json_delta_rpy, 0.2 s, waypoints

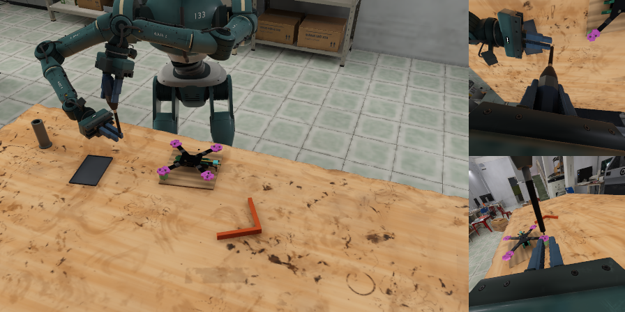R 474 -212 141, 58 80 -15, 81 -59 0, 10. L 489 -201 299, 36 -26 -90, 58 81 0, 34. Base. Camera 1518 139 905, -77 3 -63, 3 100 0

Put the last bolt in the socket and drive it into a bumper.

{"right": {"position": {"x": -13.6, "y": -18.5, "z": 1.5}}, "left": {"position": {"x": -17.1, "y": 29.6, "z": -7.0}, "rotation": {"roll": 0.4, "pitch": 0.4, "yaw": 0.0}, "grip": 0.00}, "base": {"forward": -0.1, "left": -0.1, "turn_left": 0.0}}
